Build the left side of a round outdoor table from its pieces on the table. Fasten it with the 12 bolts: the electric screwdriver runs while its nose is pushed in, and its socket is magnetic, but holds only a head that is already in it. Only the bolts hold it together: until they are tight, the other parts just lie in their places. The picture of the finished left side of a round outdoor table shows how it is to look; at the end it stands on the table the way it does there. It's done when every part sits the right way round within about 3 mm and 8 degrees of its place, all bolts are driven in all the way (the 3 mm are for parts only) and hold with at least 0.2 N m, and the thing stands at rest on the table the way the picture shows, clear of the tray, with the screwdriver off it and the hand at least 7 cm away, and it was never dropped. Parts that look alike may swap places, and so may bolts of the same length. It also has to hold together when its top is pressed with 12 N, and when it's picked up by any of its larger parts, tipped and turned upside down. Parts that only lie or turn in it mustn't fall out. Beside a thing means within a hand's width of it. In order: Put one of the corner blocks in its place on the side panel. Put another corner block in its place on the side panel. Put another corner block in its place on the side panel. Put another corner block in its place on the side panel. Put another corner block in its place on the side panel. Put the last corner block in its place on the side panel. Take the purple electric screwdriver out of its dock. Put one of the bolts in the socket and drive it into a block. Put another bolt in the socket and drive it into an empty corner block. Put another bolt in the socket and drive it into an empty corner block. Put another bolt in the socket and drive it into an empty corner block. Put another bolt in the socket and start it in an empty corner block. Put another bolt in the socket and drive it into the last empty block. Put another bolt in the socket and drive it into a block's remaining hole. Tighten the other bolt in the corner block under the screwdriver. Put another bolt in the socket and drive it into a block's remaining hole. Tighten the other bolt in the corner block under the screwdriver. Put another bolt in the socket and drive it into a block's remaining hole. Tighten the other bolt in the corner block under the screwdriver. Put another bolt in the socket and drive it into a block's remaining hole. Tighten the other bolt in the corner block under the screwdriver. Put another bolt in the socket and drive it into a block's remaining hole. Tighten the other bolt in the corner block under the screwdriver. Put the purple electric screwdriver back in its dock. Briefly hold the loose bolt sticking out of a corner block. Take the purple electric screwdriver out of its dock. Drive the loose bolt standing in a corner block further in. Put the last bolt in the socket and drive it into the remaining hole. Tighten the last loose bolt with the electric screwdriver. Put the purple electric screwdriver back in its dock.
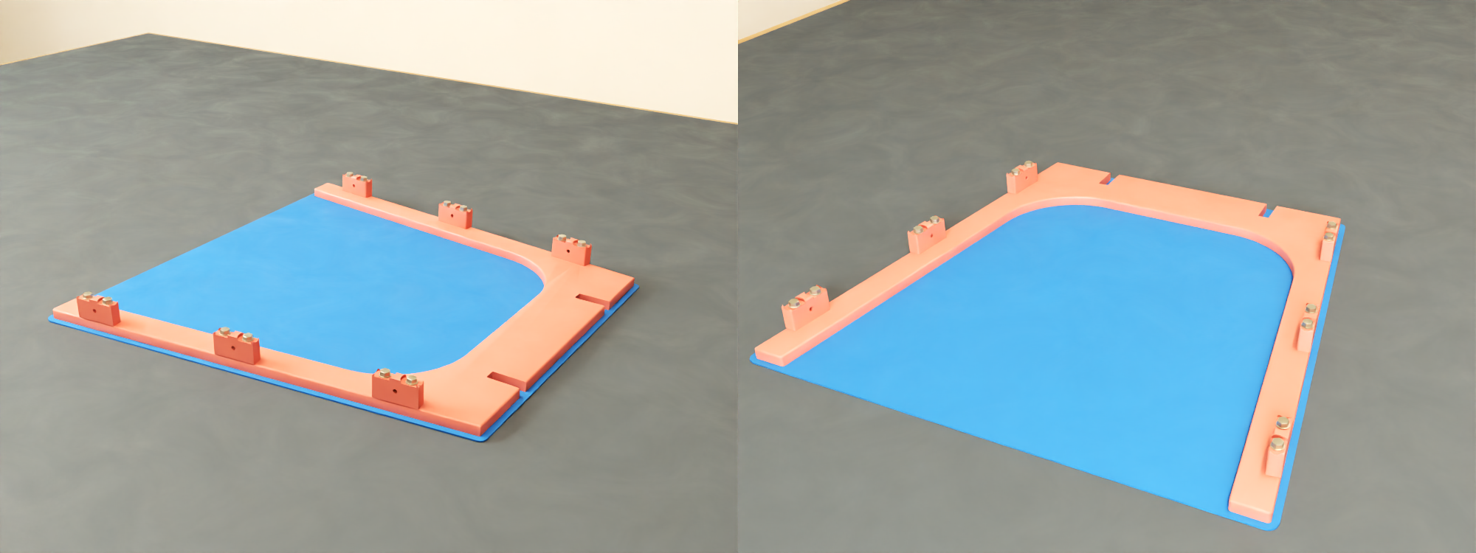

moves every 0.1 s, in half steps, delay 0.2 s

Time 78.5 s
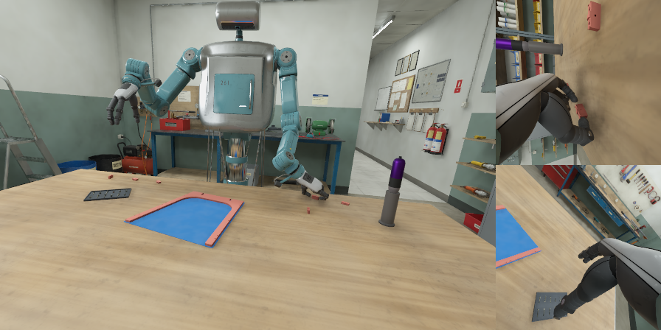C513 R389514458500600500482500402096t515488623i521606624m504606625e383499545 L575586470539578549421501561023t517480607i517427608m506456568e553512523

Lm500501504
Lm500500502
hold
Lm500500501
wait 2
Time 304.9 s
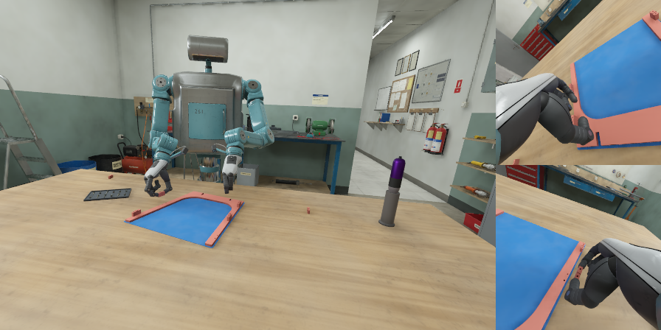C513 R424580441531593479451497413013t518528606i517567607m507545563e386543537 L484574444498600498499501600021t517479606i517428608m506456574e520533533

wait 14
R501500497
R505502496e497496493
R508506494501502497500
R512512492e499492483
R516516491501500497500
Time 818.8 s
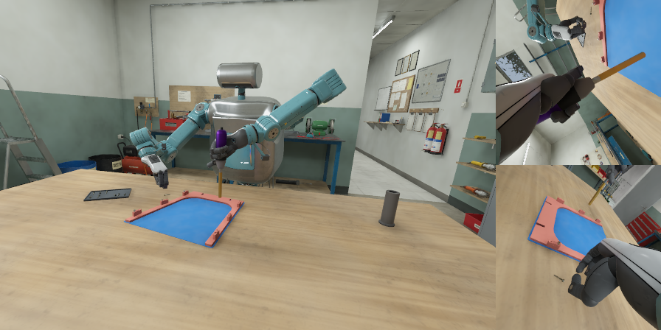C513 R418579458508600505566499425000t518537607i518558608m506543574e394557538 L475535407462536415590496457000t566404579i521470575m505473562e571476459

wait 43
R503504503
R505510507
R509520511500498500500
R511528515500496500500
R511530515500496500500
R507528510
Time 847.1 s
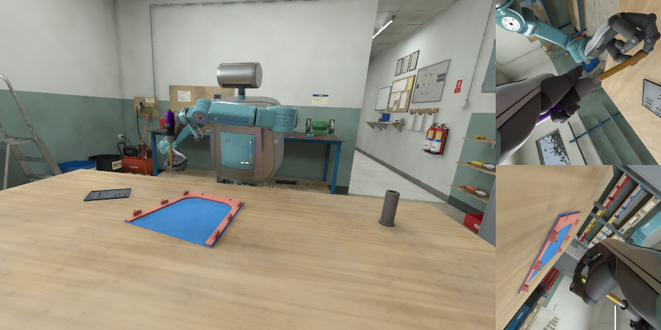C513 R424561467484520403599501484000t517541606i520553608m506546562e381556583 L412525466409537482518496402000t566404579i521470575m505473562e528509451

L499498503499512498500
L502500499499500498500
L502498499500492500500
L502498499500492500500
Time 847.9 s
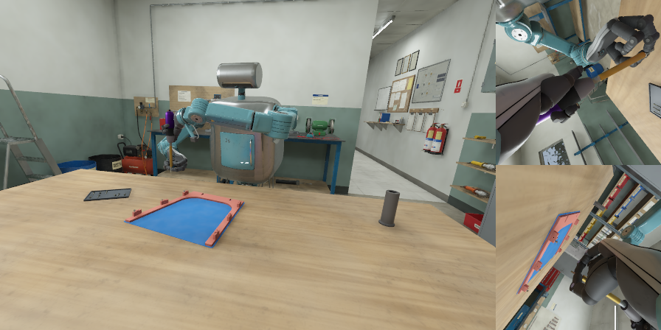C513 R424561467484519403599501484000t517541606i520553608m506546562e381556583 L411525467408537488511496401000t566404579i521470575m505473562e527511452

hold
hold
hold
hold
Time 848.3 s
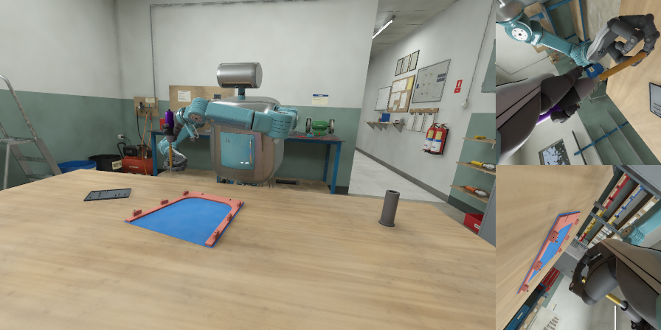C513 R424561467484520403599501484000t518541606i520553608m506546562e381556583 L411524467408536488511496401000t566404579i521470575m505473562e527511452

hold
hold
hold
hold
L500496500
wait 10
L503496501
L503488501e502484499
L502480499
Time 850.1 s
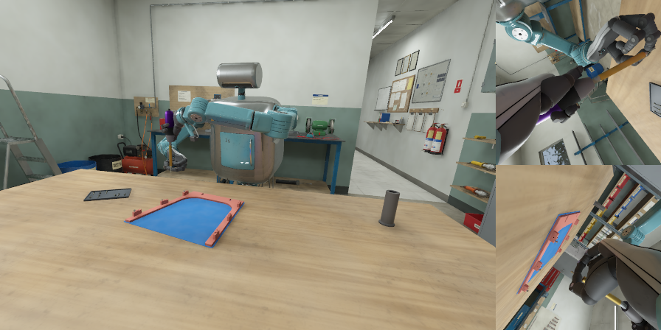C513 R424561467484520403599501484000t518541606i520553608m506546562e381556583 L411524467408536488511496401000t566404579i521470575m505473562e527511452

L500476500
L500480500
hold
L500500500
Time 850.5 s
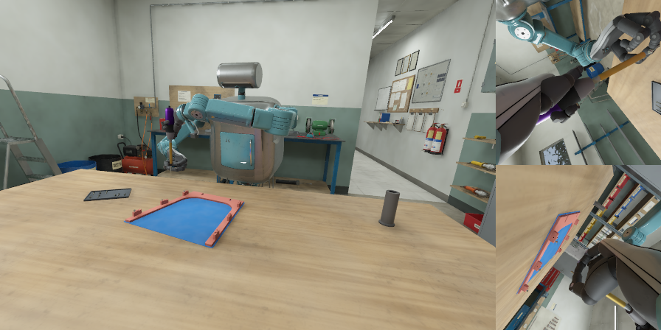C513 R424561467484519403599501484000t518541606i520553608m506546562e381556583 L411520467408536488511496401000t566404579i521470575m505473562e527508452

L500506500
L500508500
hold
hold
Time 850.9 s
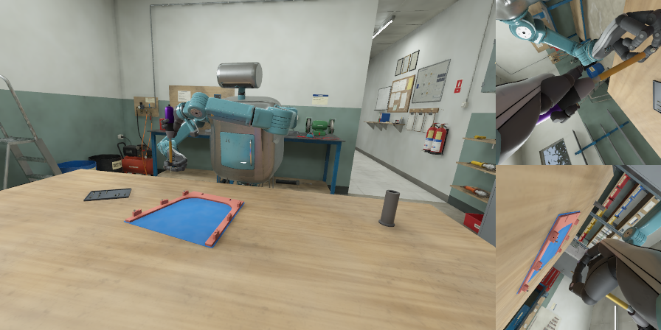C513 R423561467484520403599501484000t518541606i520553608m506546562e381556583 L411520467408536488511496401000t566404579i521470575m505473562e527508452

hold
Rt502504498
hold
hold
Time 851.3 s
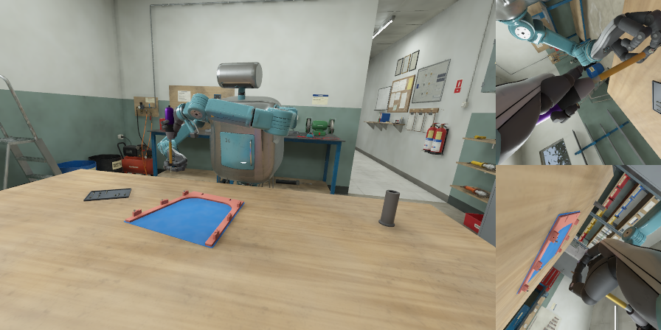C513 R424561467484520403599501484000t518541606i520553608m506546562e381556583 L411521467408536488511496401000t566404579i521470575m505473562e527509452

hold
hold
hold
hold
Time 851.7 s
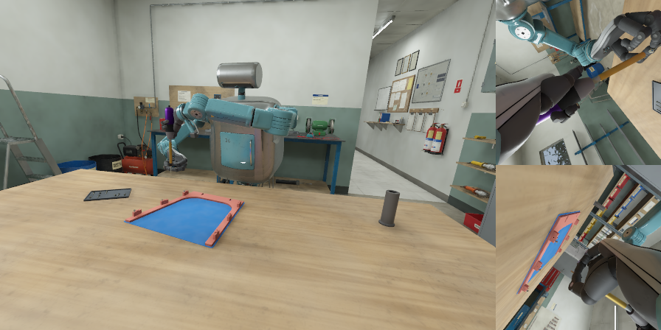C513 R424561467484520403599501484000t519540606i520553608m506546562e381556583 L411521467408536488511496401000t566404579i521470575m505473562e527508452

hold
hold
hold
hold
hold
hold
hold
hold
hold
hold
hold
hold
hold
hold
hold
hold
Rt500504498
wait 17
L500498500499498498500
L499498498499492498500
L500496496501484497500
L501494493501474497500
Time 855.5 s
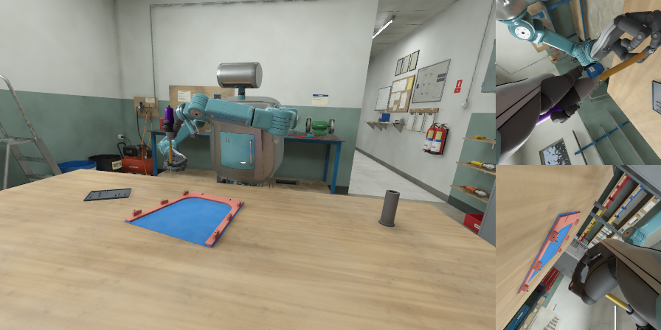C513 R423561467484520403599501484000t519540606i520553608m506546562e381556583 L411521467408537487513496401000t566404579i521470575m505473562e527508451

L503494492500470500500e523442497
L504496494500474500500
L502500495500480500500
L503504497
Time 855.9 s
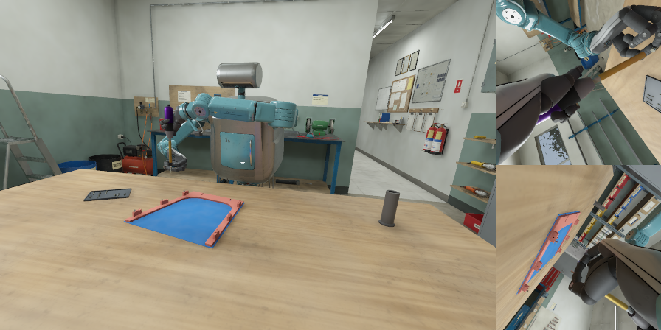C513 R424561467484520403599501484000t519540606i520553608m506546562e381556583 L412520464412537470531496405000t566404579i521470575m505473562e531498451

L502506499
L502506499501500497500
L500504500
hold
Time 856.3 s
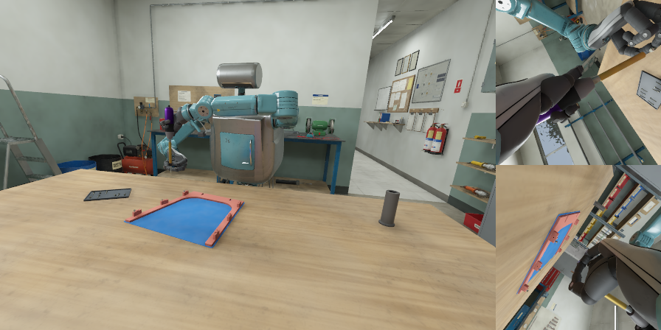C513 R424561467484520403599501484000t519540606i520553608m506546562e381556583 L412521464414536464537496407000t566404579i521470575m505473562e532495451

hold
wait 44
L502502499
L504506498
L502508499
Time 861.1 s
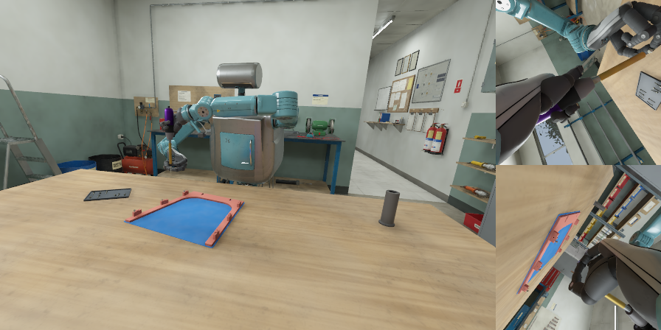C513 R424561467484520403599501484000t519540606i520553608m506546562e381556583 L412522464414537464537496407000t566404579i521470575m505473562e532495451

L500506500
L498504501
L500504500
hold
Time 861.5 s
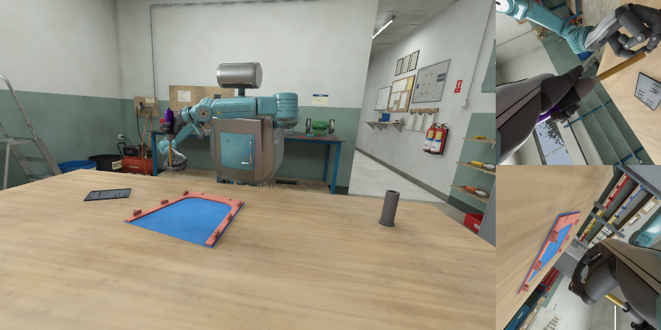C513 R423561467484520403599501484000t519540606i520553608m506546562e381556583 L412523463414537464537496407000t566404579i521470575m505473562e532496451

hold
L499500503
hold
hold
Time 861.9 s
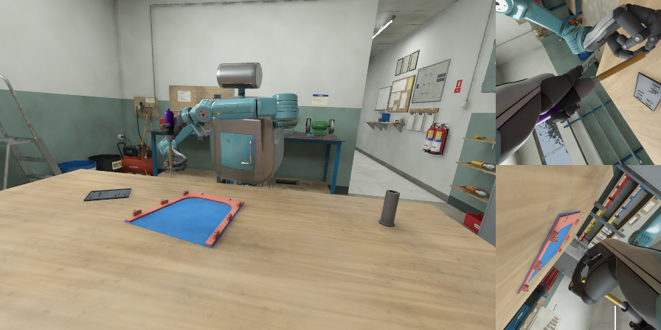C513 R424561467484520403599501484000t519540606i520553608m506546562e381556583 L412524463414537464537496407000t566404579i521470575m505473562e532496451

L500500500
L500502500
hold
hold
hold
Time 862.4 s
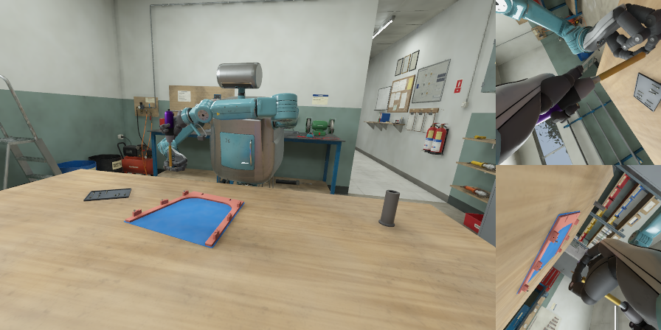C513 R424561467484520403599501484000t519540606i520553608m506546562e381556583 L412524464414537464537496407000t566404579i521470575m505473562e531497451

L501500502
hold
L498500501
hold
hold
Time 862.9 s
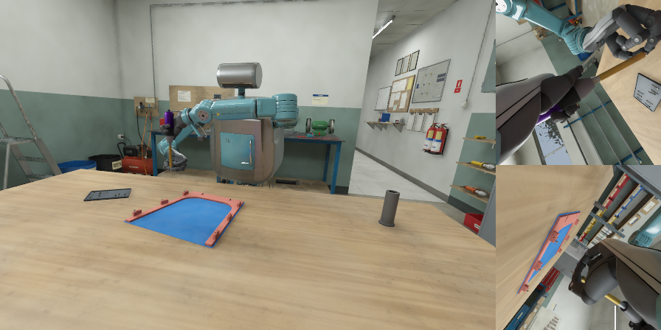C513 R424561467484520403599501484000t519540606i520553608m506546562e381556583 L412525464414537464537496407000t566404579i521470575m505473562e531497451

L500500500
L501502502
hold
L500498500
L500498500
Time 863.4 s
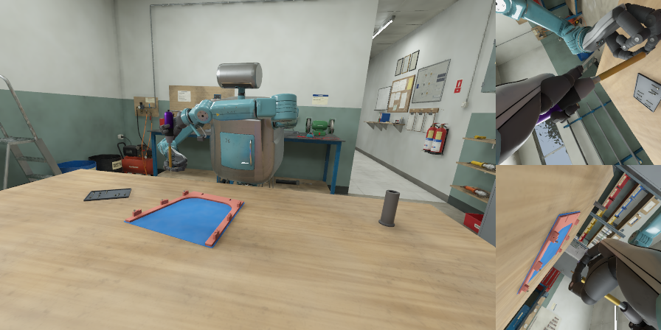C513 R424562467484520403599501484000t519540606i520553608m506546562e381556583 L411525464414537464537496407000t566404579i521470575m505473562e531497451

hold
hold
hold
hold
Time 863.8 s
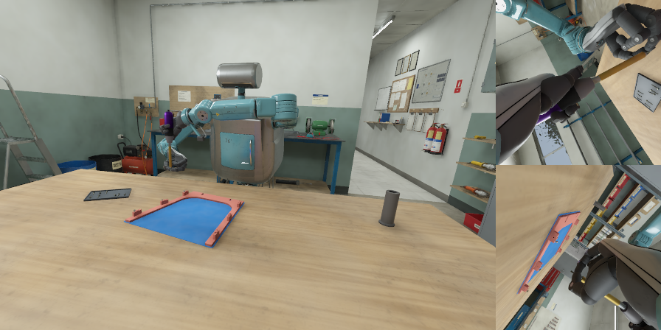C513 R424561467484519403599501484000t519540606i520553608m506546562e381556583 L411525464414537464537496407000t566404579i521470575m505473562e531497451

hold
hold
hold
L502498499
hold
L502496499
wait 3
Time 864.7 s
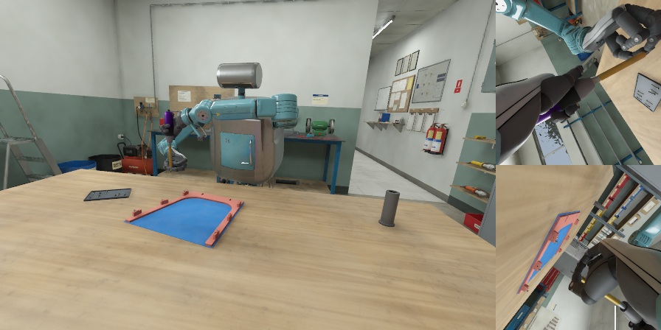C513 R424561467484520403599501484000t519540606i520553608m506546562e381556583 L412524464414537464537496407000t566404579i521470575m505473562e531497451

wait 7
L501500497500498500500
L501502497502496499500
L501500497501492497500
L501500497499488498500
L503500497500486500500
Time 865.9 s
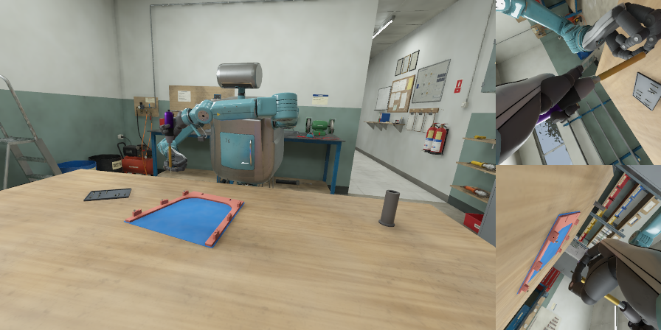C513 R424561467484520403599501484000t519540606i520553608m506546562e381556583 L412525463415537462540496408000t566404579i521470575m505473562e531494451

hold
L500500504499504498500
L496500506499516498500
L495500504502522499500
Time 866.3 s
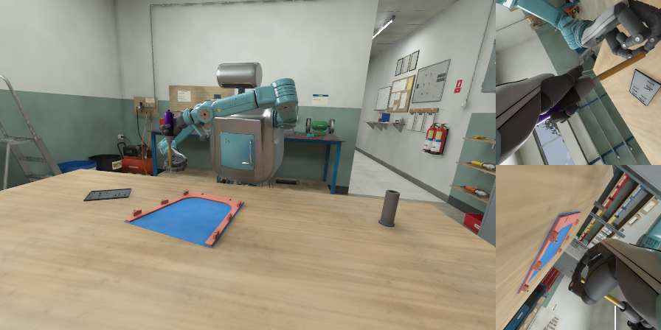C513 R424561467484519403599501484000t519540606i520553608m506546562e381556583 L412525463417537458544496410000t566404579i521470575m505473562e530487453

L499500503502522499500
L499498503500516500500
L499496503500510500500
L500498500500498500500
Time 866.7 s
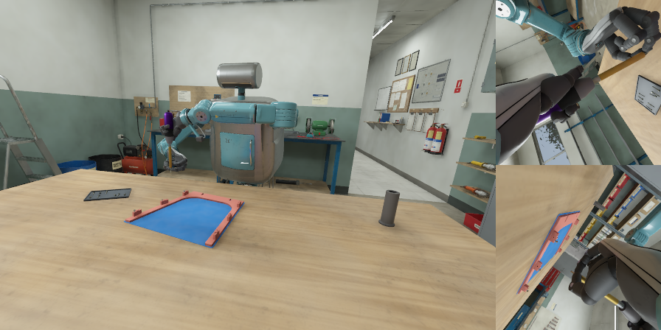C513 R424561467484519403599501484000t519540607i520552608m506546562e381556583 L411525464412537470530496405000t566404579i521470575m505473562e530505451

L502498499500492500500
L502496499500494500500
L502496499
L502496499
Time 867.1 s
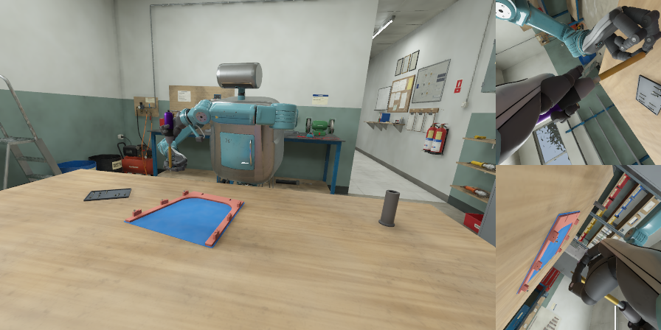C513 R424561467484519403599501484000t518540607i520552607m506546562e381556583 L411525464413537468533496406000t566404579i521470575m505473562e531503450

Rt501505497
Rt500506496i500496498
hold
R500500500t500504498i500497499m500499501
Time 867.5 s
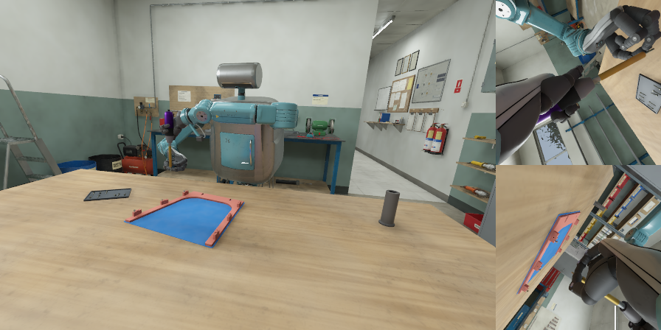C513 R424561467484520403599501484000t518541606i520551607m506546562e381556583 L412525464413537468533496406000t566405579i521470575m505473562e531503450

Rt500505498
Ri500496498
Rt500505497
Rm500500499
Rt501505497
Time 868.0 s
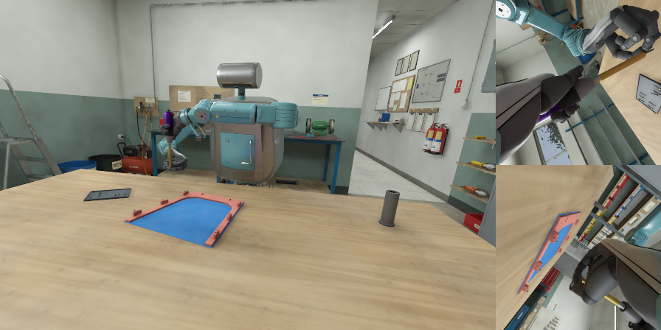C513 R423561467484520403599501484000t518541606i519551607m506545563e381556583 L411525464413536468533496406000t566405579i521470575m505473562e531503450

Rt501504497i501497498m500500501
Rt500498499i500503499m500500502
Rt500492502i499509501m500499507
Rt499491501i498510501m500499510
Rt500493501
Rm500500505
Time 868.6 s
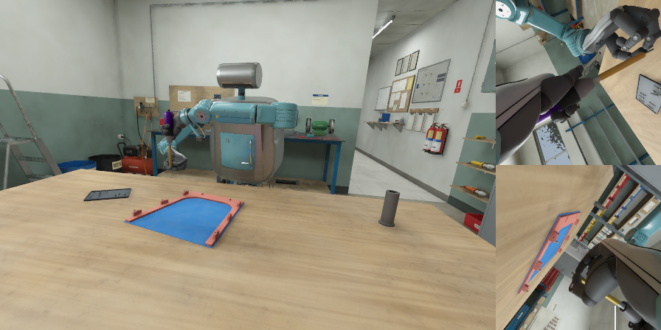C513 R423561467484520403599501484000t518535607i519558607m506543569e381556583 L411525464413537468533496406000t566405579i521470575m505473562e531503450

hold
hold
L500496500
R500502500
L501492502
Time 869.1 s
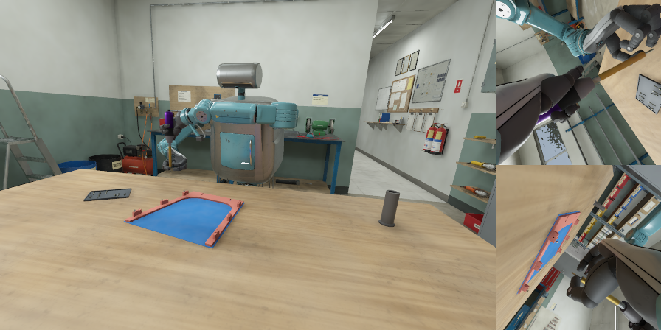C513 R423561467484520403599501484005t518532607i518562608m506543574e381556583 L411524464413537468533496406000t566405579i521470575m505473562e531503450

L501484502
R502500504 L501476502
R502500505 L500472500
R502498514 L500474500
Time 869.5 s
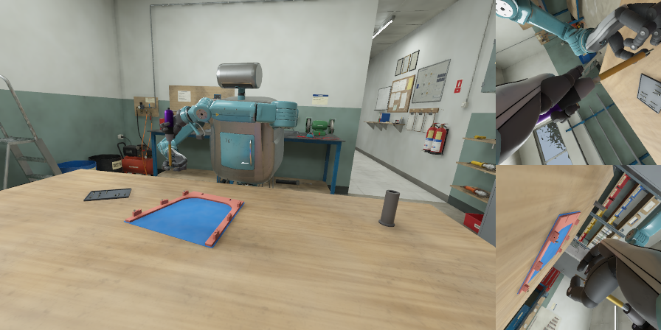C513 R424562467484519403599501484005t518532607i518562608m506543574e381556583 L411522464413537468533496406000t566405579i521470575m505473562e531501451

R504496524 L500478500
R506496532 L500484500
R505496537
R505496535
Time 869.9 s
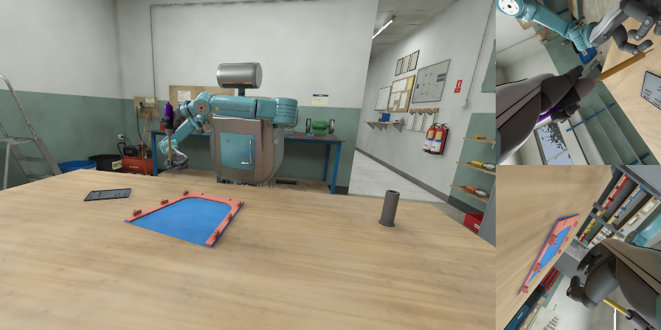C513 R424561472484520403599501484005t518532607i518562608m506543574e381555588 L411517464413537468533496406000t566405579i521470575m505473562e531499451

R503498527
R503498516
R501498506
hold
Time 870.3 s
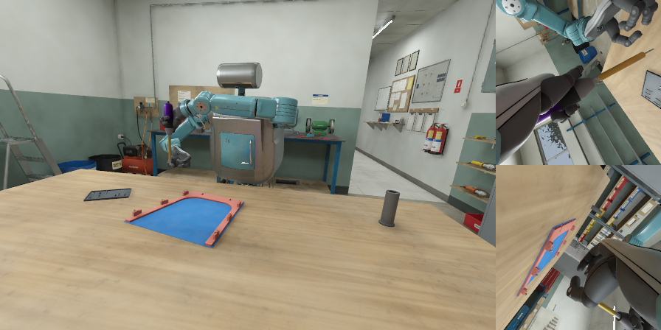C513 R425560478484520403599501484005t518532607i518562608m506543574e381553593 L411517464413537468533496406000t566405579i521470575m505473562e531499451

L500498500
hold
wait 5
R501500502
hold
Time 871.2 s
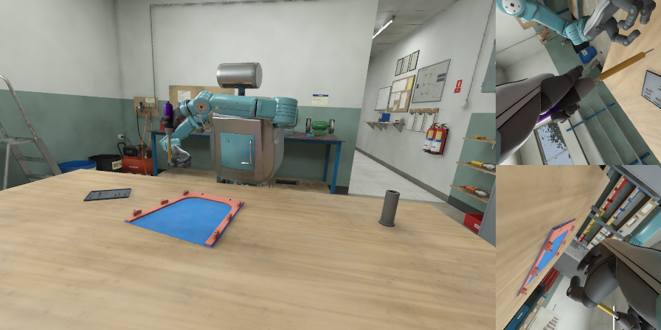C513 R425560478484520403599501484005t518532607i518562608m506543574e381553593 L411517464413537468533496406000t566405579i521470575m505473562e531499451

hold
hold
hold
hold
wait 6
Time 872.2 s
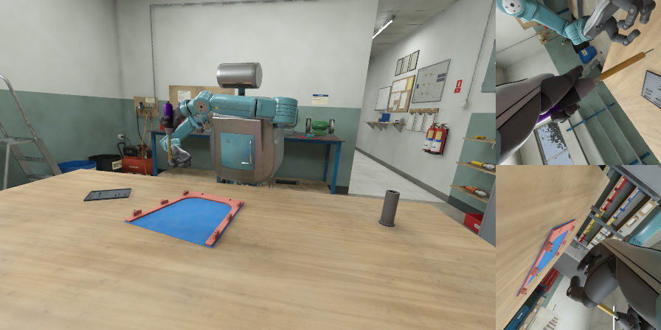C513 R425561478484520403599501484005t518532607i518562608m506543574e381553594 L411517464413537468533496406000t566405579i521470575m505473562e531499451

hold
hold
hold
hold
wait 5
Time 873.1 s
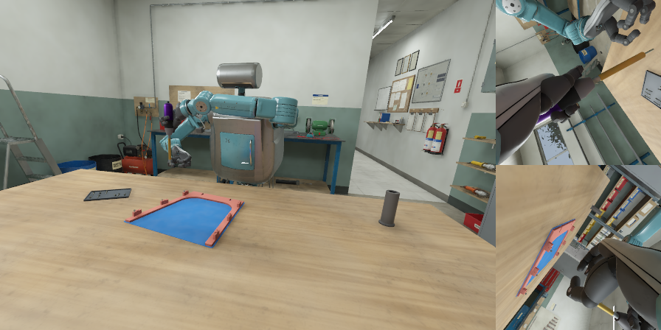C513 R425561478484520403599501484005t518532607i518562608m506543574e381553594 L411517464413537468533496406000t566405579i521470575m505473562e531499451

hold
hold
hold
hold
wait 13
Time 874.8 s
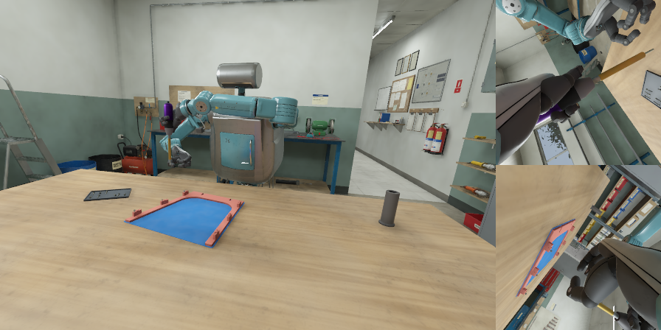C513 R425561478484520403599501484005t518532607i518562608m506543574e381553594 L411517464413537468533496406000t566405579i521470575m505473562e531499451

hold
hold
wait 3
R499500498t500504500i501496500 L505500498501498497500
R497502497500504496500t500503499i500498499 L511502491501494497500
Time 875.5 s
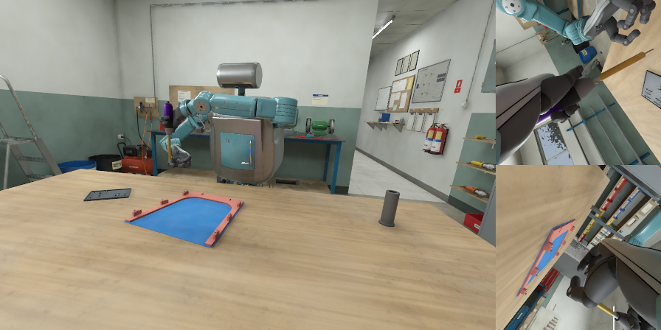C513 R425561478484520403599501484005t518532607i518562608m506543574e381553594 L411517464413537468533496406000t566405579i521470575m505473562e531499451

R491504495500510491500t500505498i500496498m500500497 L522506481500492500500
R487504495501516487500t501505497i501496497 L536510469500488500500
R481504491501520482500m500500497 L552514455501482497500e556468497
R477506488501524478500i500498500m500500497 L563514446501476497500
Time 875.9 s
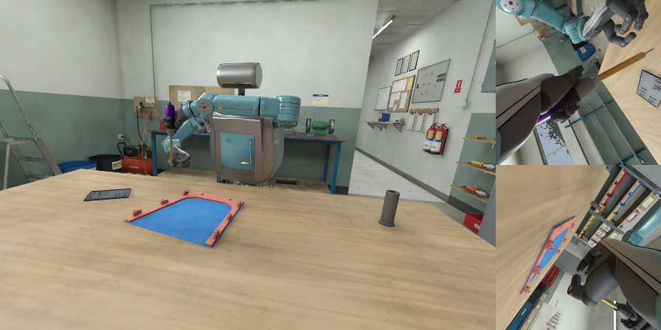C513 R423561477479521404597495478000t518537605i519558606m506543572e385557595 L416519459415537463538496408000t566405579i521470575m505473562e536498450

R474508490500528476500t500502500i500498501m500500497 L569516439499474498500
R474508490501530473500i500498500m500500497 L572520435499474498500
R471508489501528473500t499502500i500498500m500500497 L572522435501474497500
R470508487500528476500t499497502i499502502m500500503 L571522438501474497500e536426528
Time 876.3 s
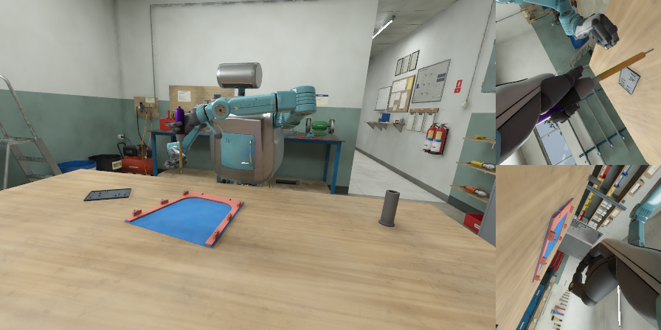C513 R417563475465527410589478459000t519540604i519555606m506543568e400568596 L431523446423537448555495416000t566405579i521470575m505473562e550488451

R472508486500528476500e596546479 L571522438501472497500e527424532
R475506487500528476500 L573520437499472498500
R471510484502530475500t500498501m500500502 L573526433501472497500
R471504484502530475500m500500502e577522466 L569516434499472498500e525476517
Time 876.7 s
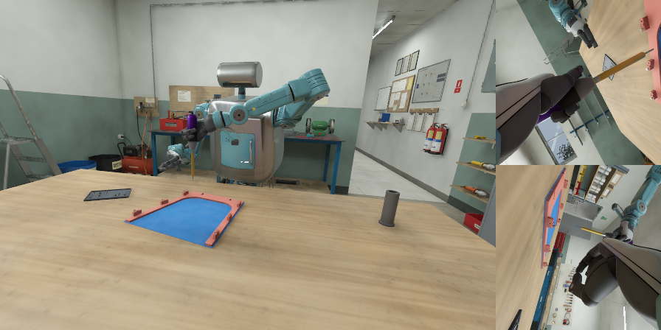C513 R410565473454535418573463443000t518538606i518557608m506543571e419578593 L447528432435538434570495429000t566405579i521470575m505473562e557475456

R473506488502528475500m500500502e558514468 L569520439501472497500
R470508487499528474500m500500502e548510466 L567520435501472497500e529498507
R469508485499528474500m500501502e545508463 L565520439501474497500
R472506486502528475500e541506460 L556516449499478498500
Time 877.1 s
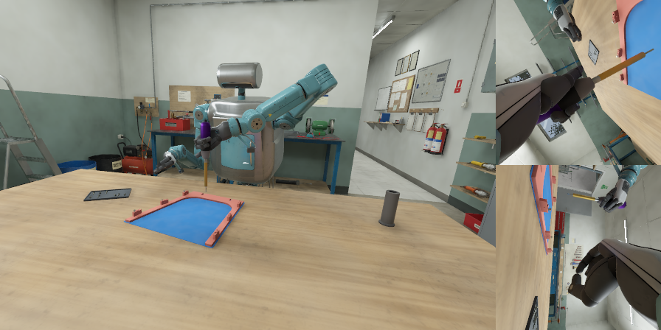C513 R404567470445545430551451429000t518537606i518557608m507543573e432581585 L462532417450538422583495444000t566405579i521470575m505473562e564473459

R472506486502528475500e536504458 L544512461500484500500e518506501
R469506485500528476500e531504456 L531510471502488499500
R468506486500528476500e525502454 L519506483502492499500e511508500
R467506489502528475500e521498454 L507500495
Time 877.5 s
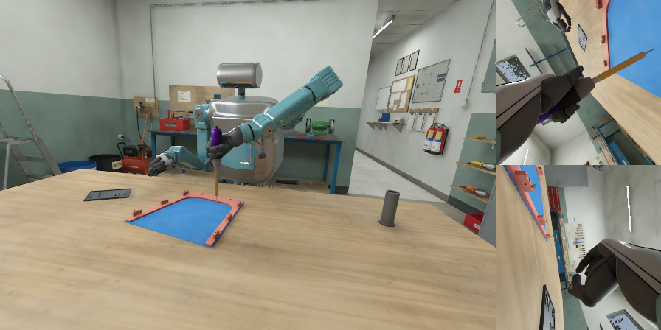C513 R397569467442557442525445421000t518537606i518557608m507544574e439582576 L473536408460538416589495455000t566405579i521470575m505473562e568474459

R468506488502528475500e515496454
R468506488500528476500e508496455
R468508488500528476500e502496455
R468506488499528474500e495494454
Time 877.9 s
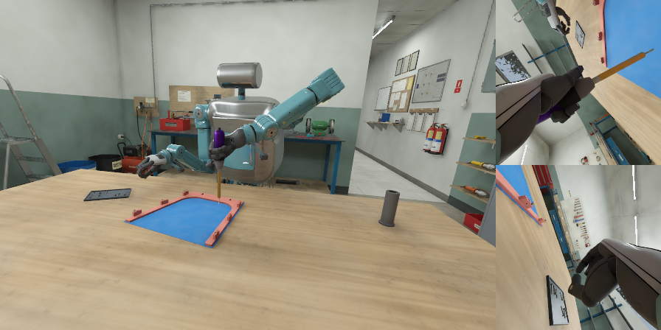C513 R390571465443568455498443418000t518537606i518557608m507544574e442582567 L474536407462538416590495457000t566405579i521470575m505473562e569475459

R469506485501528473500e486494454
R468504486502528475500e478492455
R468502486502528475500e472490456
R468502486500528476500e465488456
